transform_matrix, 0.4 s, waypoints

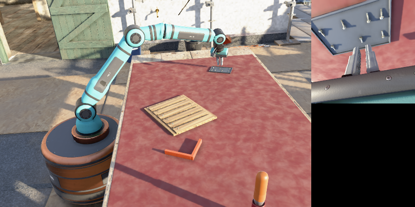R 1007 232 42, 13 26 -96, -91 42 -1, 12. Base. Camera 611 -1668 832, -4 87 -49, 100 0 -8
matrix: -0.399 -0.908 0.132 1.007 -0.870 0.420 0.258 0.232 -0.289 -0.012 -0.957 0.042; gripper: 0.012
base: 0.000 0.000 0.000

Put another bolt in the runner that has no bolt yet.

matrix: -0.304 -0.887 0.349 1.001 -0.600 0.462 0.652 0.221 -0.740 -0.011 -0.673 0.028; gripper: 0.011
